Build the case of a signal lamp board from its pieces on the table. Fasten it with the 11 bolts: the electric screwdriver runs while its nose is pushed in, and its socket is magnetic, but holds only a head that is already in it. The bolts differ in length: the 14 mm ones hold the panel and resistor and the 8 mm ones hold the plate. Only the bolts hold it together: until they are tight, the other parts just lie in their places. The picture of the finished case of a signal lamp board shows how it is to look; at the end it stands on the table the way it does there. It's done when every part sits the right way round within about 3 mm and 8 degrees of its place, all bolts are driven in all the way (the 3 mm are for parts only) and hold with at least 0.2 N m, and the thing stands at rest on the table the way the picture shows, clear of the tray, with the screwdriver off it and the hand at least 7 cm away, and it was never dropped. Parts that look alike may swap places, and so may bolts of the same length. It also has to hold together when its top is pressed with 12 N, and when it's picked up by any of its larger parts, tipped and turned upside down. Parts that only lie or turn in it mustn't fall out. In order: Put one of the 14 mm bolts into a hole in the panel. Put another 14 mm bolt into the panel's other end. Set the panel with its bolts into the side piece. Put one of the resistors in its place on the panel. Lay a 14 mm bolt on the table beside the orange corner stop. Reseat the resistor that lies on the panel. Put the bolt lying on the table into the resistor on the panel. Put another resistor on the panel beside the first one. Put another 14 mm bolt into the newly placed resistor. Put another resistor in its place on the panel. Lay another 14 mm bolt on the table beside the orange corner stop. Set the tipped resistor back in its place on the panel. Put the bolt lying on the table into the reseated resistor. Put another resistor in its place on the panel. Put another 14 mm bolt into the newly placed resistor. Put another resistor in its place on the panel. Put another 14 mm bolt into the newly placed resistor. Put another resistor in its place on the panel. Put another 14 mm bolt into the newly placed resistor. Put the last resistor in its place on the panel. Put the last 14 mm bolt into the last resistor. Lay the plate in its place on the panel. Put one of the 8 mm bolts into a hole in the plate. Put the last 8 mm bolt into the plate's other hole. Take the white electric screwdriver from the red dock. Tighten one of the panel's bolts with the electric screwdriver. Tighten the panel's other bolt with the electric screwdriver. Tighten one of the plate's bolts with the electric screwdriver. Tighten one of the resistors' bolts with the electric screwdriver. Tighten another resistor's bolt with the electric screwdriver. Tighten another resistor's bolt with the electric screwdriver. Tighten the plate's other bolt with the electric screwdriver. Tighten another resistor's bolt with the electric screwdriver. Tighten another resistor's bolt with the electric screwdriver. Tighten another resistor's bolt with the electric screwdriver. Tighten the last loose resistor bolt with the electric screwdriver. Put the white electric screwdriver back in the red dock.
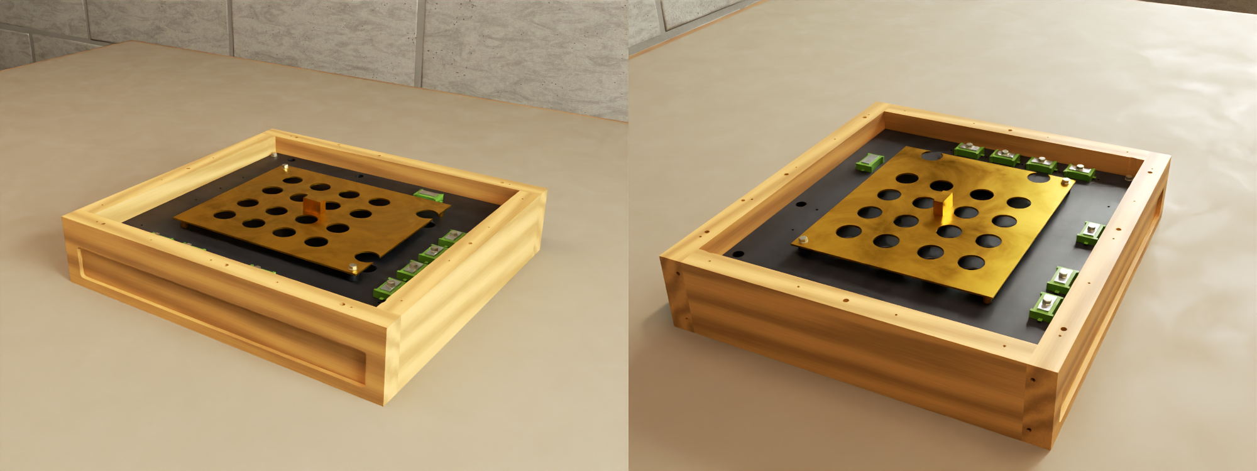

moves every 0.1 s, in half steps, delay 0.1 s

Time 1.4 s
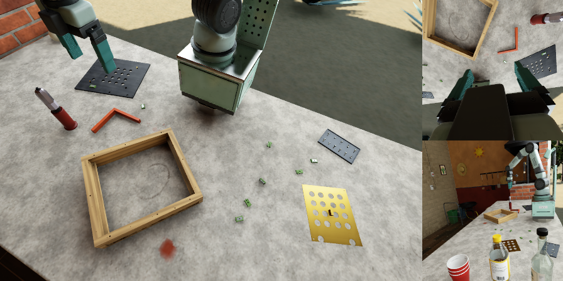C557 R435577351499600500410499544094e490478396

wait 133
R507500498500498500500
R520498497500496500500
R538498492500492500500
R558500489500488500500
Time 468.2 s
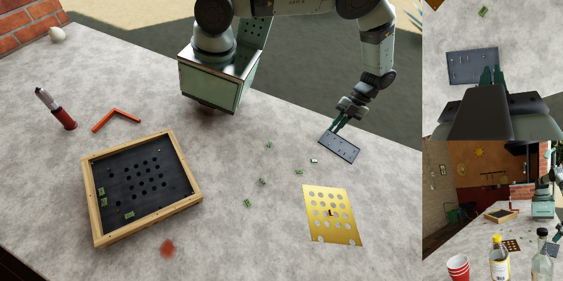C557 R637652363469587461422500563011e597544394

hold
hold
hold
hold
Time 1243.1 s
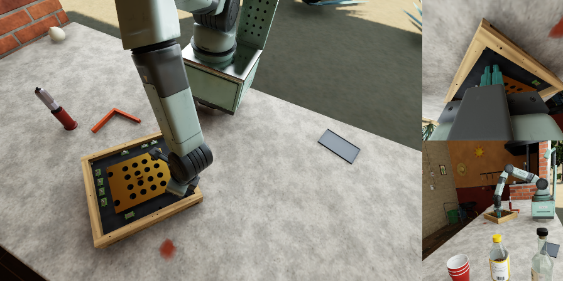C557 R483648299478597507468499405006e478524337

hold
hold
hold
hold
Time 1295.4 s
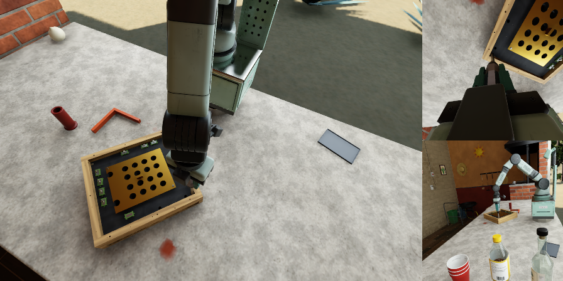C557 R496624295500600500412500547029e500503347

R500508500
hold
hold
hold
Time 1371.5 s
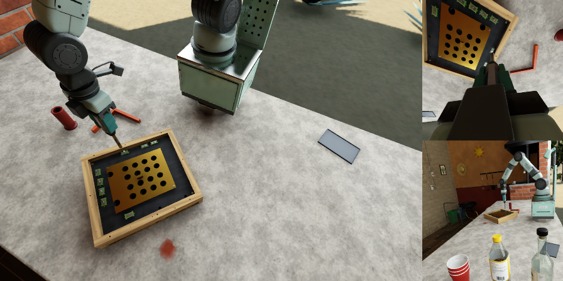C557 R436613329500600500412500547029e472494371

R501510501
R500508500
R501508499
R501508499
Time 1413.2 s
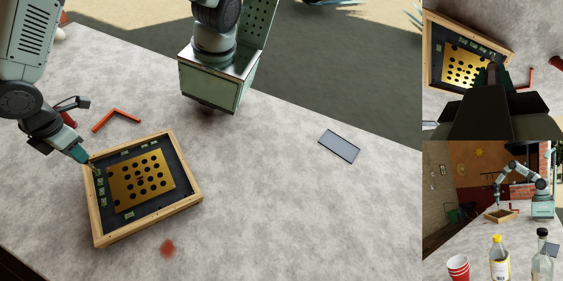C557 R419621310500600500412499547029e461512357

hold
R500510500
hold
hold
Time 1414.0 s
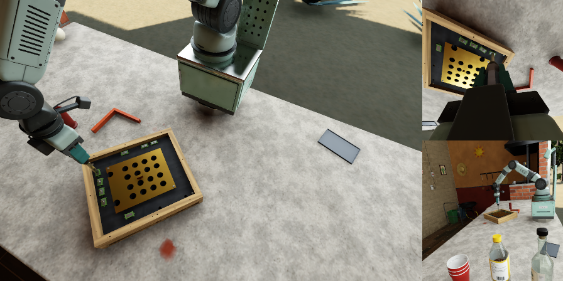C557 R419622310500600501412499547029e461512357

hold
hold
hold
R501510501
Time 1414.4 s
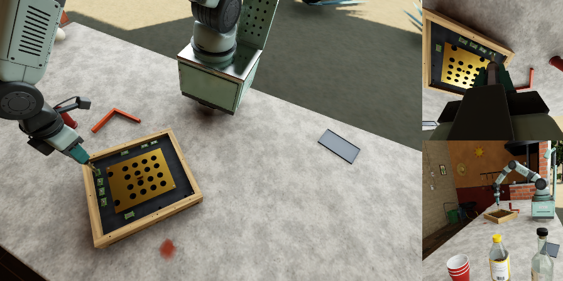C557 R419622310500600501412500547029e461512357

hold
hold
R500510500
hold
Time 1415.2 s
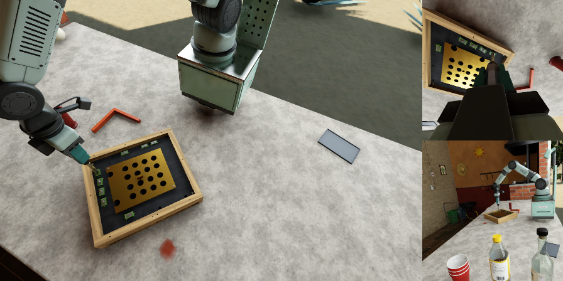C557 R419622310500600501412499547029e461512357

R500510500
hold
hold
hold
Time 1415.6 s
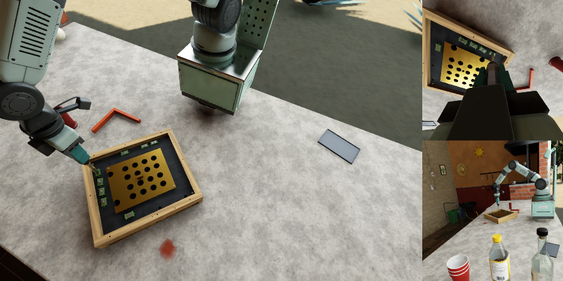C557 R419622310500600501411500546029e461512357

hold
hold
hold
hold
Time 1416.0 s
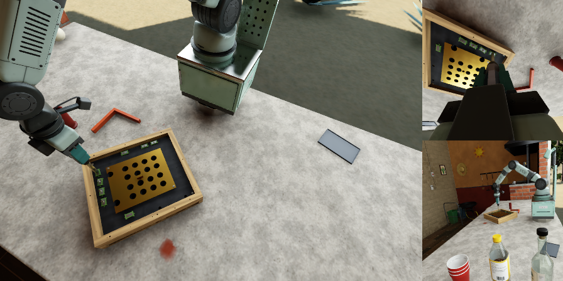C557 R419622310500600501412500547029e461512357

hold
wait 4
R501506501
R501498501
R500492500
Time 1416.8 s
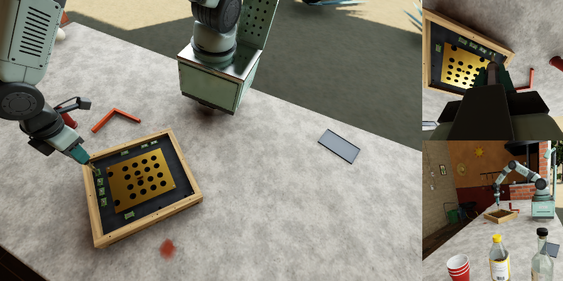C557 R419622310500600500412499547029e461512357

R500486500
R501466499
R501444496
R508448480
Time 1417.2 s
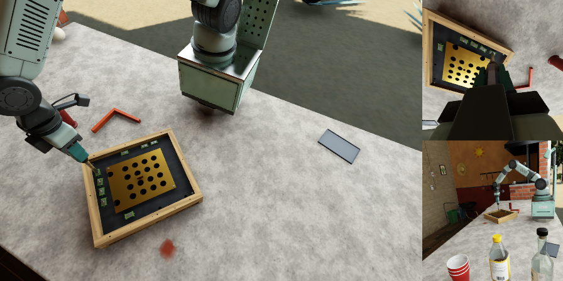C557 R419618310500600500412500547029e462510359

R519460460
R519484463
R511506477
R504514490
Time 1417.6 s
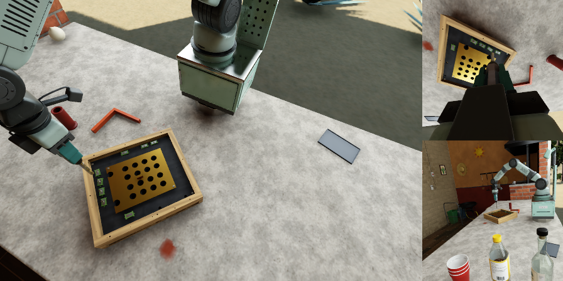C557 R422610304499600500412499547029e465508358

R501508496
hold
R501500499
hold
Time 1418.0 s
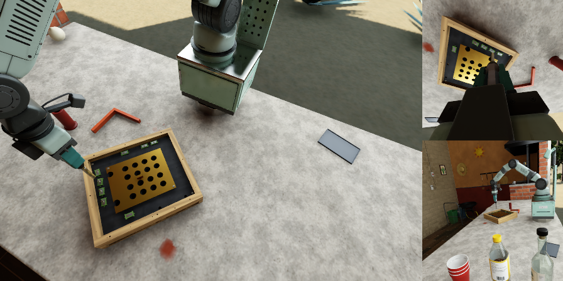C557 R423612302500600500412500547029e465509356

hold
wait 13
R500502500
R500506500
R500508503
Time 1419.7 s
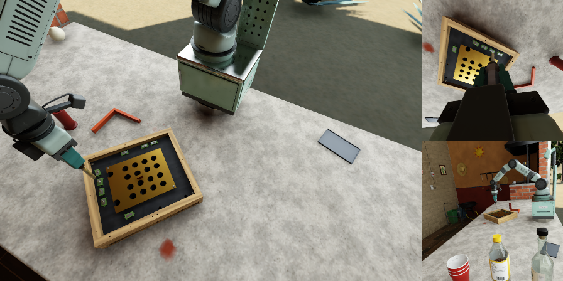C557 R423613302499600500412500547029e465509356

R499508501
R500510500
R501510499
R500508500
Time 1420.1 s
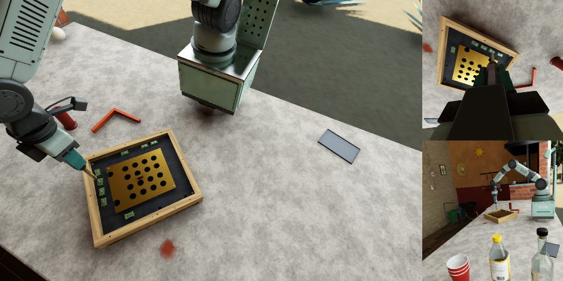C557 R423615303500600500412500547029e465510356

R500506500
R500506500
R500508500
R501508501
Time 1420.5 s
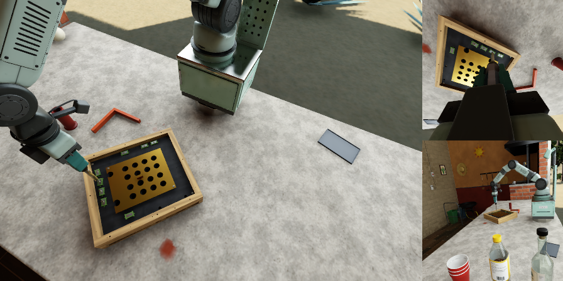C557 R423617302500600500412500547029e464511355

R501506501
R500504500
R500504500
hold
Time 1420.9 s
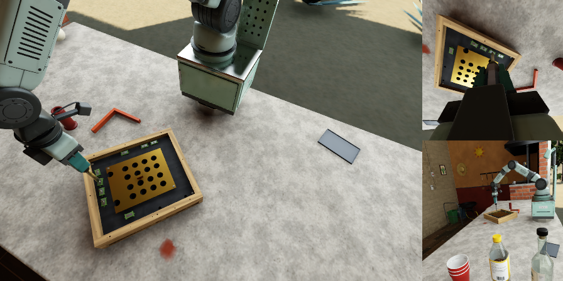C557 R423619303500600500412500547029e464512355

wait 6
R500500500
hold
R500502500
R500502500
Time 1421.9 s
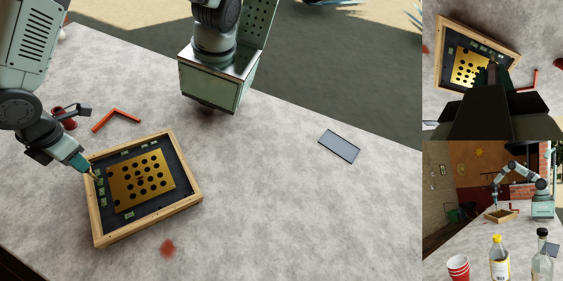C557 R423619303500600500412500547029e464512354

R500502500
hold
R497500500
R497502500
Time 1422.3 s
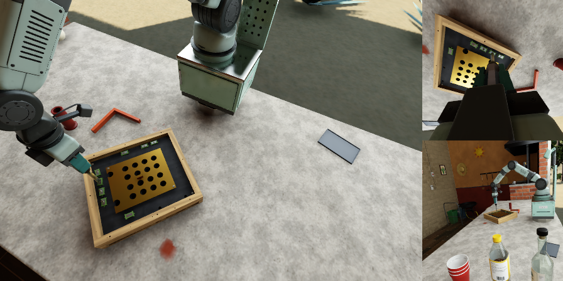C557 R423620303500600500412500547029e464513354

R497502500
hold
R499502499
hold
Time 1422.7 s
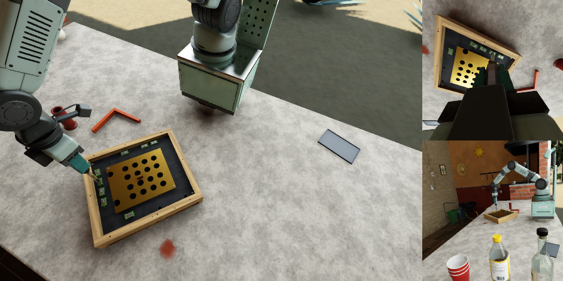C557 R423620302500600500412500547029e463513354

R501502499
R501500501
hold
hold
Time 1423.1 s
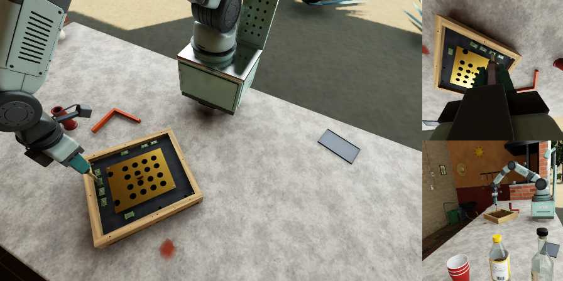C557 R423620302500600500412500547029e464513354

hold
hold
R499502501
hold
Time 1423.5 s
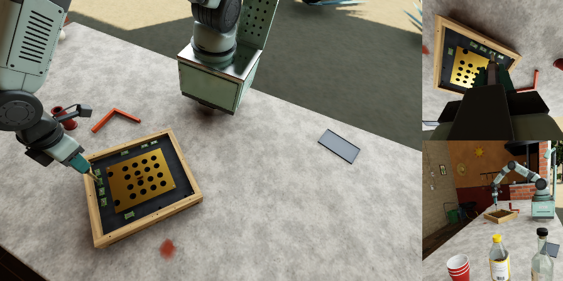C557 R423620303500600500412500547029e463513354

R500500500
hold
hold
hold
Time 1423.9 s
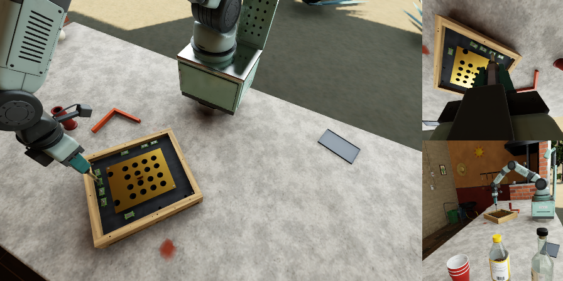C557 R423620302500600500412500547029e463513354

hold
hold
hold
hold
hold
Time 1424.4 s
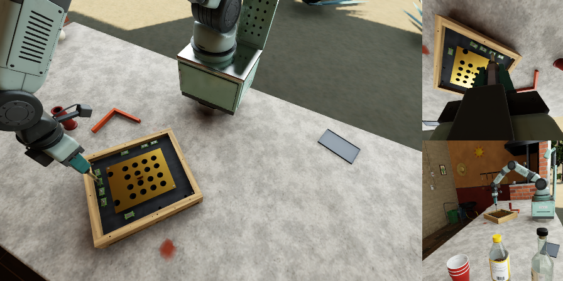C557 R423620302500600500412500547029e463513354

R500502500
R500506500
R500508500
R500508500
hold
R500508500
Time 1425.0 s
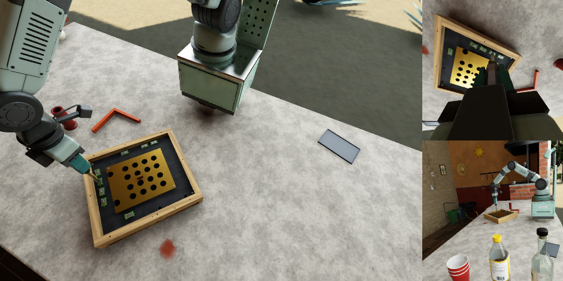C557 R423620302500600500412500547029e463513354

hold
R499508501
hold
R500508500
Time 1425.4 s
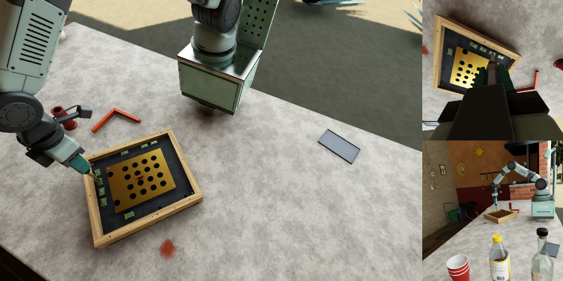C557 R423621302500600500412500547029e463513354

R500510500
hold
hold
hold
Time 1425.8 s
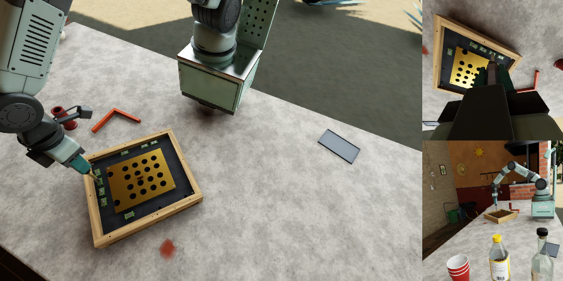C557 R423621302500600500412500547029e463514354

hold
R500510500
hold
hold
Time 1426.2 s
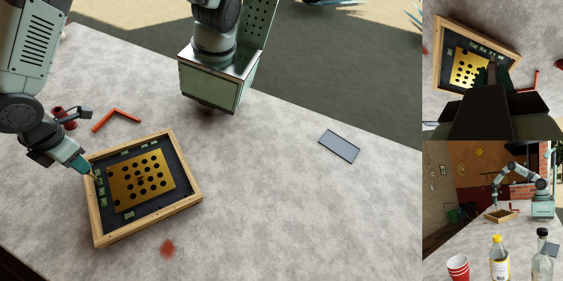C557 R423621302500600500412500547029e463514354

hold
hold
R500510500
hold
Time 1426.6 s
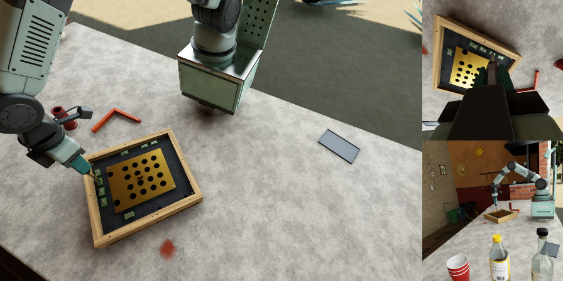C557 R423621302500600500412500547029e463514354

hold
hold
hold
R499510501
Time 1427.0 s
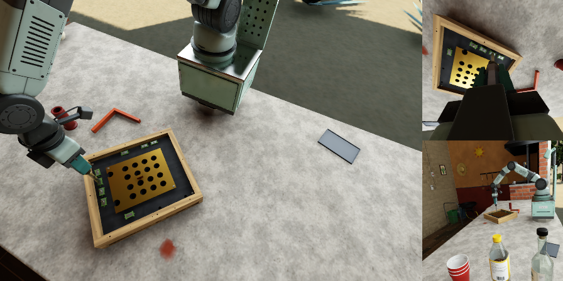C557 R423621302500600500412500547029e463514354

hold
hold
hold
R500510500
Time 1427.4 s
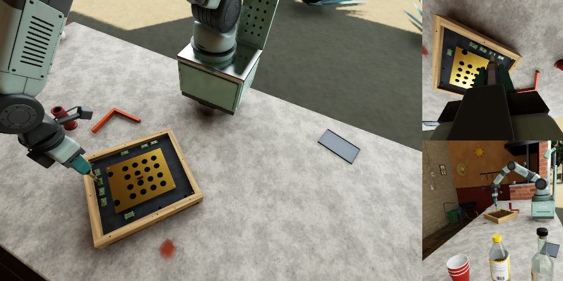C557 R423622302500600500412500547029e463514354

hold
hold
hold
hold
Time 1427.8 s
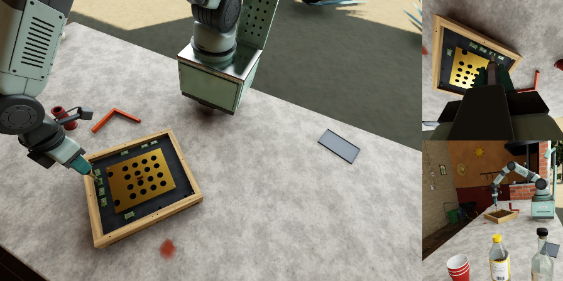C557 R423622302500600500412500547029e463514353

R500510500
hold
hold
hold
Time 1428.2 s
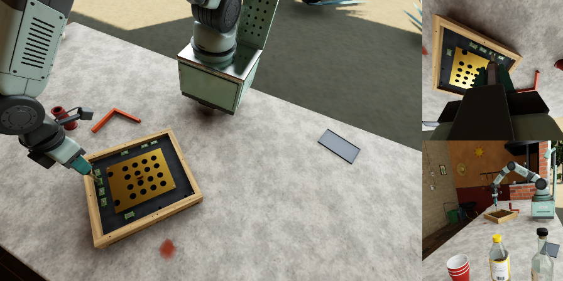C557 R423622302500600500412500547029e463514353

hold
R499510501
hold
hold
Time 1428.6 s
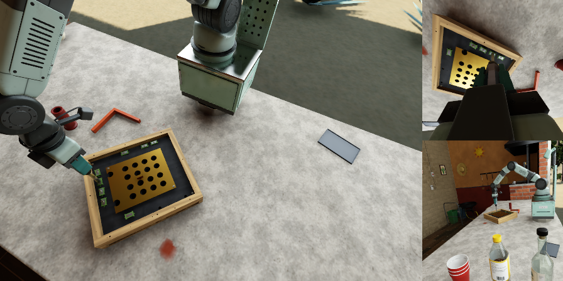C557 R423622302500600500412500547029e463514353

R500510500
hold
hold
hold
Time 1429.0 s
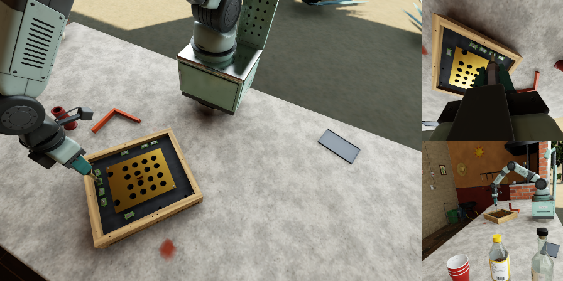C557 R423622302500600500411500546029e463514353

hold
hold
hold
hold
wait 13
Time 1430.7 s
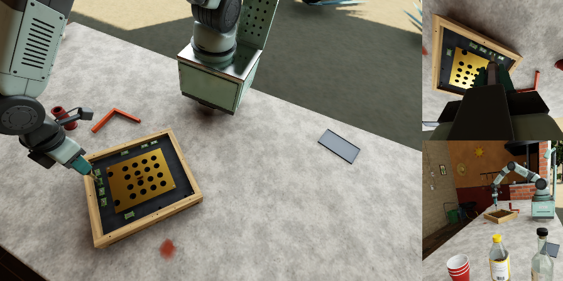C557 R423622302500600500412500547029e463514353

hold
hold
hold
hold
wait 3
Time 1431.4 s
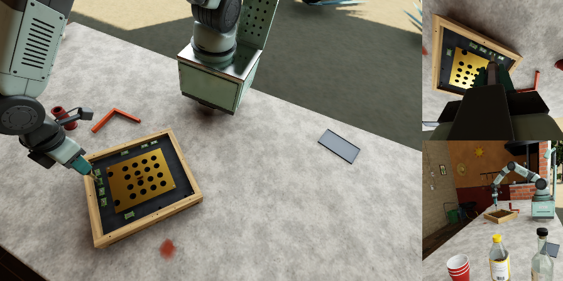C557 R423622302500600500412500547029e463514353

hold
hold
hold
hold
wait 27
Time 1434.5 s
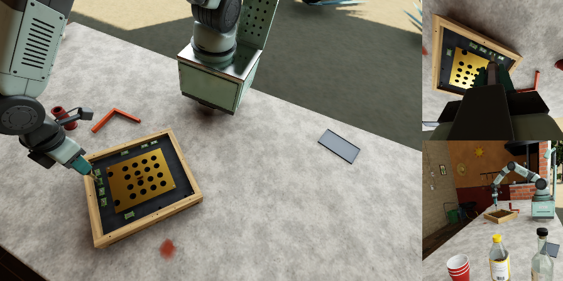C557 R423622302500600500412500547029e463514353

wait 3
R501504501
R501496501
R499488501
R499480501
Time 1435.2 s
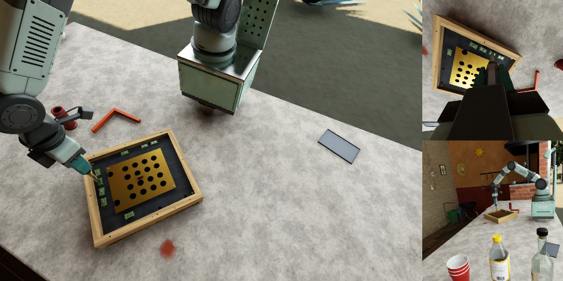C557 R423621302500600500412500547029e463514354

R500458500
R504444493
R514452474
R520466459
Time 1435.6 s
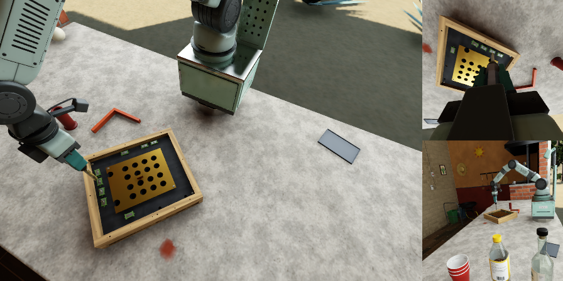C557 R423614302500600500412500547029e465510356

R521492464
R510510481
R503512491
R501504493
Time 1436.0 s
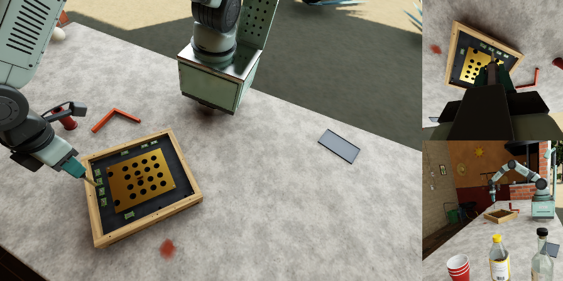C557 R427611296500600500412499547029e467511353

hold
R500500500
hold
hold
hold
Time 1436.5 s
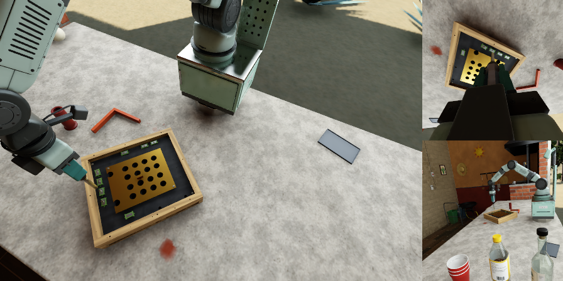C557 R427612295500600500412500547029e467512352

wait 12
R500500500
R500504500
R500508500
R500508500
R500508500
R500508500
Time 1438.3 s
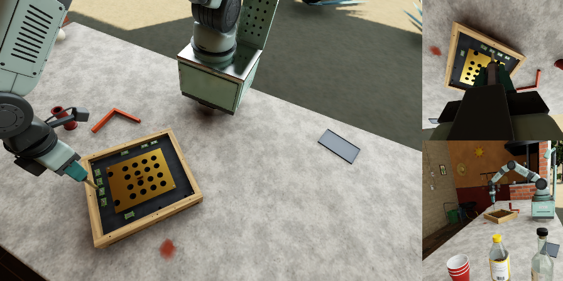C557 R427614295500600500412500547029e467513352

R500508500
R500508500
R500508500
R501508501
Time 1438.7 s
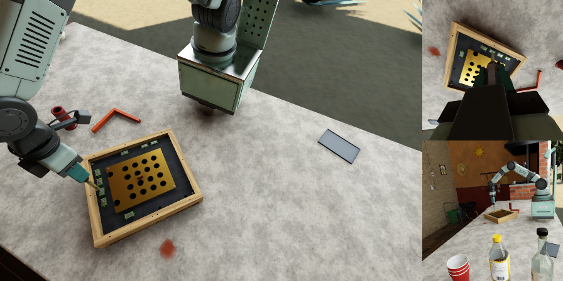C557 R427616295500600500412500547029e466514351

R501508501
R500506500
R499504499
R499504499
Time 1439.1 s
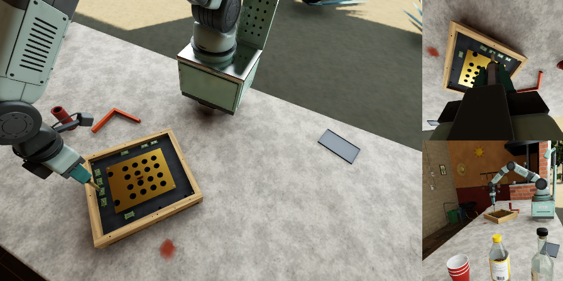C557 R427618295500600500412500547029e466514351

R500504500
hold
hold
hold
